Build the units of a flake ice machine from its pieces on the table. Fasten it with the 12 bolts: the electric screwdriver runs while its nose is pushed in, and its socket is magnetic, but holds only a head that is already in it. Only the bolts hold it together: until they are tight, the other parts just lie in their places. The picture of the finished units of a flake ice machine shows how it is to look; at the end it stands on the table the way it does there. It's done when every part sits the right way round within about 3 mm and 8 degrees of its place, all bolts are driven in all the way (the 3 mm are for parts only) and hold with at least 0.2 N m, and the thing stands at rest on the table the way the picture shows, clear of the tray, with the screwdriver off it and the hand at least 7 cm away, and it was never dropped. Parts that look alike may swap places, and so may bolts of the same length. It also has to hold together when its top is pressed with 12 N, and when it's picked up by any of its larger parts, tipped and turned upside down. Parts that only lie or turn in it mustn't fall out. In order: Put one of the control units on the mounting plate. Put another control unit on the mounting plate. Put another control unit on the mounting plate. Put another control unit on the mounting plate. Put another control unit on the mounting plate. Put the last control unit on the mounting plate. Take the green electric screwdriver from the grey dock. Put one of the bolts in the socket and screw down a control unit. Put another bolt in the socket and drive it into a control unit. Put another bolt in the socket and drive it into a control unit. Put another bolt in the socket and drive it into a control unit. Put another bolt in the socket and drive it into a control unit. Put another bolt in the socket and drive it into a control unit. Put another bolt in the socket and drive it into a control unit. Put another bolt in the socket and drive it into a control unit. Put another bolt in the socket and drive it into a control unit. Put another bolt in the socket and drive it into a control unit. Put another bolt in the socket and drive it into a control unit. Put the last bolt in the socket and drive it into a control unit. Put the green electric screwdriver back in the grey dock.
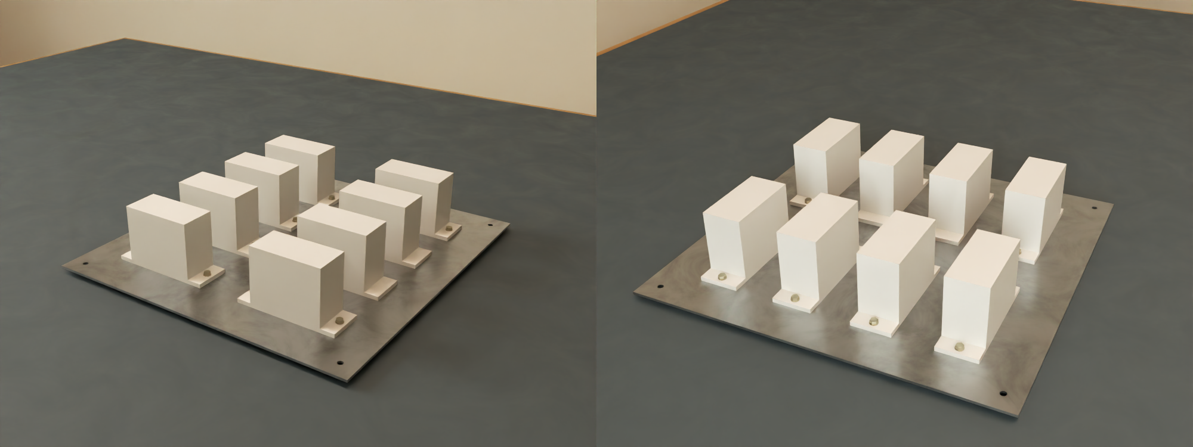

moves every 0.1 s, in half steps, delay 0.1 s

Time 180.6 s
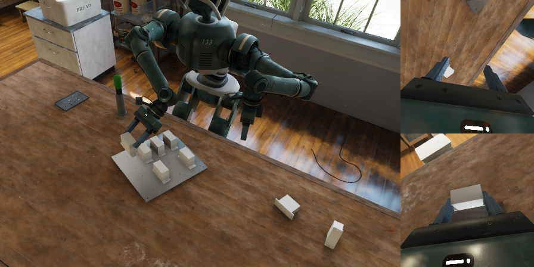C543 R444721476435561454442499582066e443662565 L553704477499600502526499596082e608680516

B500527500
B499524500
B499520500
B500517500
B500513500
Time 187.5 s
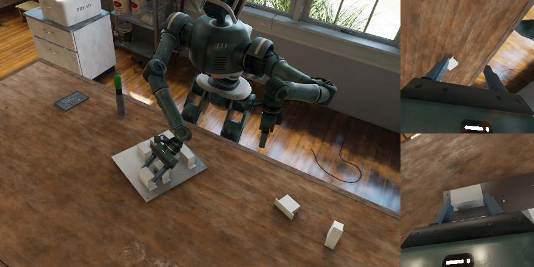C543 R458760468435561454442499581066e460693553 L567704469499600502526499596082e623679507

R500502500
R500504500
hold
R500502500
hold
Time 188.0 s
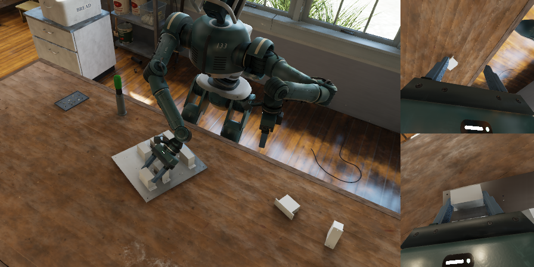C543 R458761468435561454442499581066e460693553 L567704469499600502526499596082e623679507

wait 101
R500504500500500500516 L500502500500498500507
L504504498498490501500
L509508495497480504500
L515516494497462506500
L520524491496446509500
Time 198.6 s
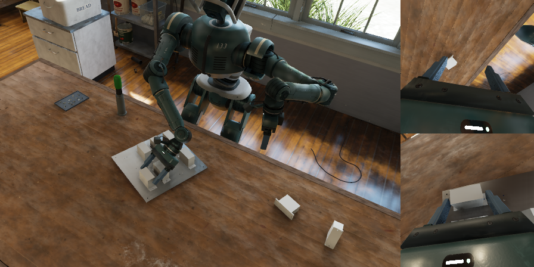C543 R458762468435561454442500581082e460694553 L568705468497600500516500599089e624679508

L524530489496432514500
R500498500 L527530487497426515500
R503496501 L529530486497424515500
R506488503 L528532485498426517500
R516470512 L528532485502426520500
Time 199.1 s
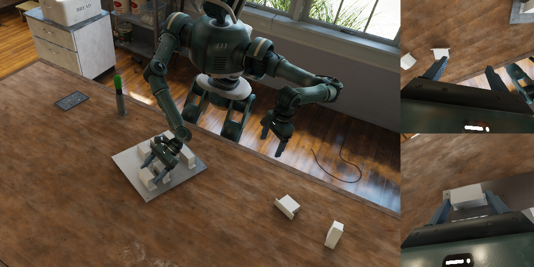C543 R458761468435561454442499581082e460693553 L574713466487599492454501589089e633681516

R523454521 L527530487503426521500
R522448531507496501500 L527530487504426520500
R510448543514492501500 L527530487505426522500
R493450558523484501500 L527530487506426524500
R481454572532476500500 L527530487509426525500
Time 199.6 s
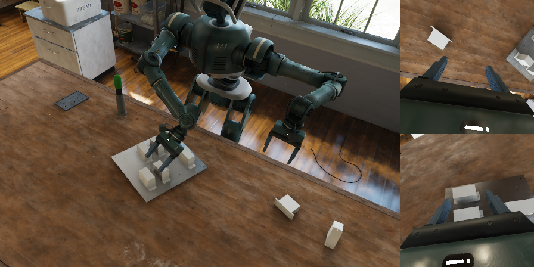C543 R462749476437563455438494578082e454683554 L581722463476596483410485540089e640681526

R471456580539470501500 L527530487512428525500
R467458585541468500500 L529530486512428525500
R466458587543464499500 L529532486513430527500e516502530
R465458590542462497500e428440567 L527530487514430529500
R465458590539460497500 L527530487515432531500
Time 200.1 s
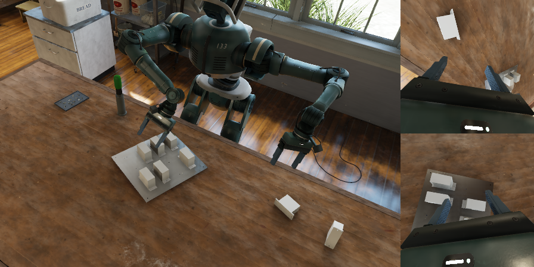C543 R455737498449577463419471551082e434667565 L588730459468591475411462476089e645680534

R466456592538460495500 L530530488517432532500e511498524
R464458593537458493500 L530530488520432532500
R464456593536458494500 L529530486521434534500
R466456592533456493500 L527530487522436536500
R468458591531454490500 L527530487524436535500
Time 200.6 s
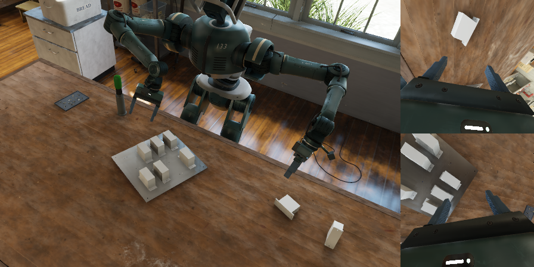C543 R445725522465590473406465508082e417656587 L595737455459585468457450425089e648680540

R465458590530454488500 L529530486525436537500
R465456590530454488500 L527530487526438538500
R467454589527454487500e472502593 L529530486527440537500e502508504
R469454588524454485500 L529530486528442539500
R469458581521456484500 L527526487527446537500
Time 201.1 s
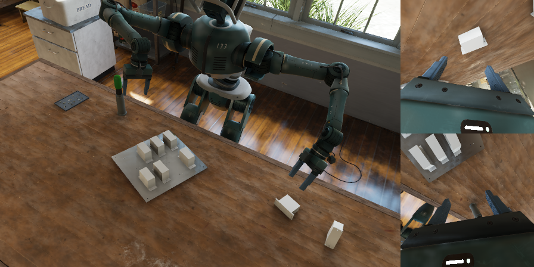C543 R437713544483598486410479461082e407655612 L602745451451578461521468408089e648680541

R472464573519460485500 L525526491526452534500
R476470559514468488500 L520522491523462529500
R481476545510476490500 L517516493518470524500
R487484530508484493500 L510510497511480517500
R492492518505490497500 L505506497507488508500
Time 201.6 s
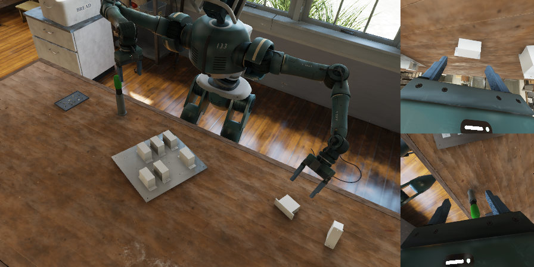C543 R431705560497600495424495435082e404659629 L608750448445572458559497419089e648681540

L502504499504496503500
R499498503
L500500500500500500500
R500500500
hold
hold
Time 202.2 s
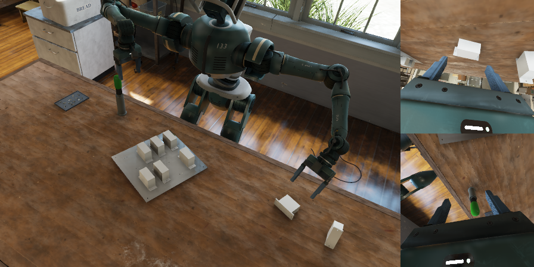C543 R430704562498600496426496433082e403660631 L608751448445572458562501421089e648681539

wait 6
L499506498
L495516496
L488530491
L482544487
L478548485
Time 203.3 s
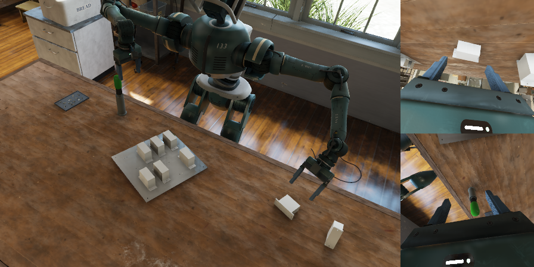C543 R430705562498600497426496433082e403660631 L607754447445572458562501421089e647682537

L479544482
L479536482
L481528486
L484520488500498500500
L489512492
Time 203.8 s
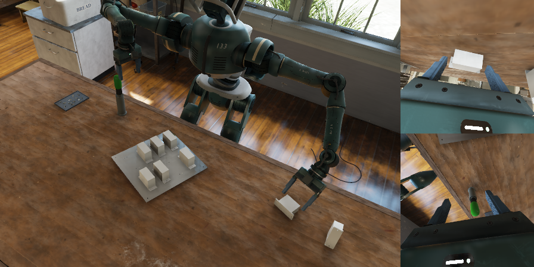C543 R430705562498600497426496433082e403660631 L602765443445572458562501421089e642685528

L495506496
hold
hold
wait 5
L500500500500500500460
L500500500500500500460
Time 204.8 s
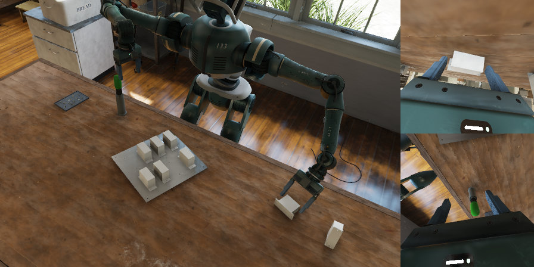C543 R430705562498600497426496433082e403660631 L600766442445572457562501422089e641685527

L500500500500500500460
L500500500500500500460
L500500500500500500460
L500500500500500500490
L500500500500500500490
L500492500500500500490
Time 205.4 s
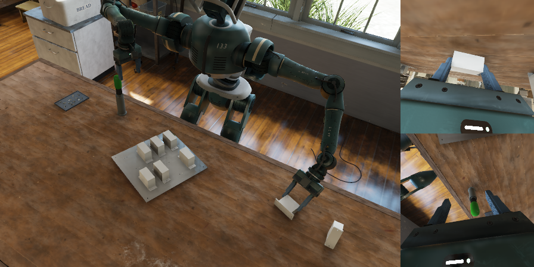C543 R430705562498600497426496433082e403660631 L600766442445572457562501422066e641685527

L500482500
L500464500
L498448501
L501450502
L500464500
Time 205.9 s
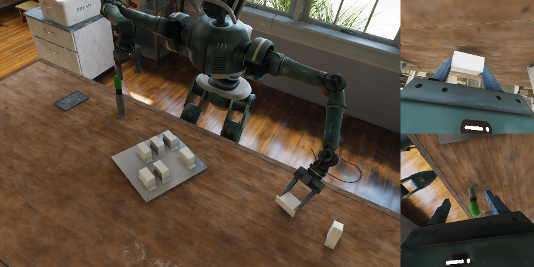C543 R430705562498600497426496433082e403660631 L600760442445572457562501422066e643684530

L500482500
hold
L500498500
hold
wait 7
L494498501497502499500
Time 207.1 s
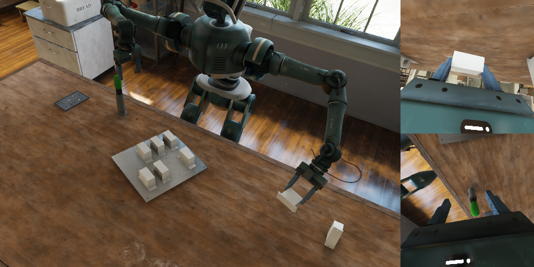C543 R430705562498600497426496433082e403660631 L600755442445572457562501422066e644683532

L482494505494506497500
L463488511488514491500
L437482519482524485500
R500500500 L418478525476532481500
L405476530471538480500e501502502
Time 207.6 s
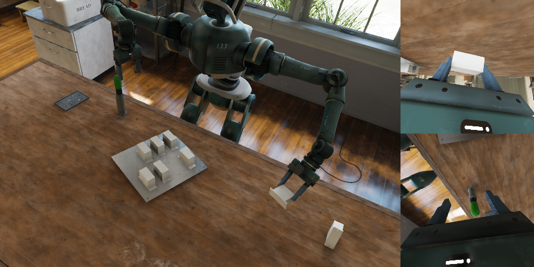C543 R430705562498600497426496433082e403660631 L590753445446572457551487415066e644683533

Re501494502 L399474533467540477500
L395474533469540476500
L393478534469542476500
L395484533468542474500
L398484534466542475500
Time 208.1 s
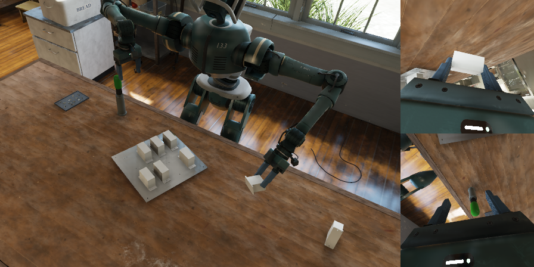C543 R430705562498600497426496433082e404659631 L563747454445571456512455411066e643682530

L397486532466542475500
L395488533466542475500
L394490531466540475500e455512443
L394488531467540477500
L394488531469542476500e437510436
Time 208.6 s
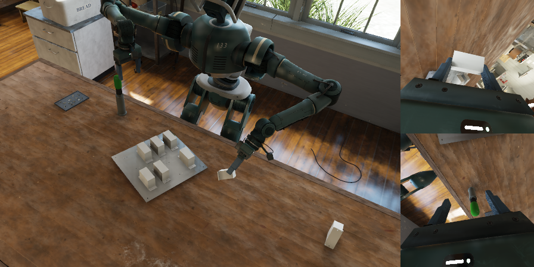C543 R430704562498600497426496433082e404659631 L536744463445570455469433433066e635686518

L395492533468542474500
L394490531466542475500
L393492534466540475500e413506441
L395492533466540475500
L393492534466542475500
